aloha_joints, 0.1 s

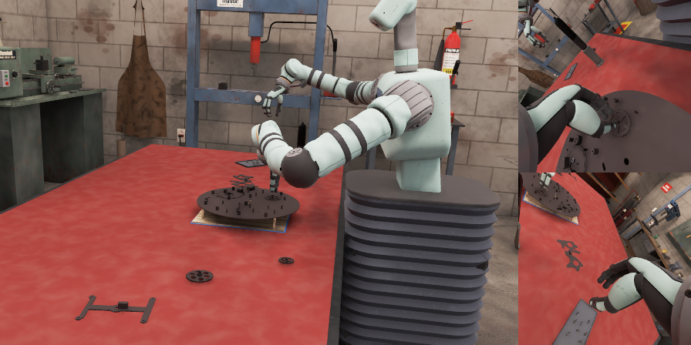R joints 31 80 -1 71 136 -100 -21, 489 -527 232, 0 0 -100, 72 70 0, 27, tips 13 20 105, 20 59 106, 5 59 105. L joints 57 40 -56 108 97 -75 0, 408 12 76, -3 1 -100, -1 100 1, 10, tips 12 -28 104, 20 -50 105, 5 -50 105. Torso joints 219. Base. Camera 241 1485 501, 14 -96 -25, -99 -16 5
[0.998, 0.695, -0.969, 1.887, 1.691, -1.305, 0.005, 0.12, 0.012, -0.028, 0.104, 0.020, -0.050, 0.105, 0.005, -0.050, 0.105, 0.536, 1.403, -0.015, 1.241, 2.369, -1.740, -0.373, 0.33, 0.013, 0.020, 0.105, 0.020, 0.059, 0.106, 0.005, 0.059, 0.105, 0.219, 0.000, 0.000, 0.000]

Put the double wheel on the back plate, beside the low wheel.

[1.003, 0.698, -0.968, 1.890, 1.697, -1.308, 0.008, 0.12, 0.012, -0.028, 0.104, 0.020, -0.050, 0.105, 0.005, -0.051, 0.105, 0.536, 1.403, -0.016, 1.241, 2.369, -1.740, -0.373, 0.34, 0.013, 0.020, 0.105, 0.020, 0.059, 0.106, 0.005, 0.059, 0.105, 0.219, 0.000, 0.000, 0.000]
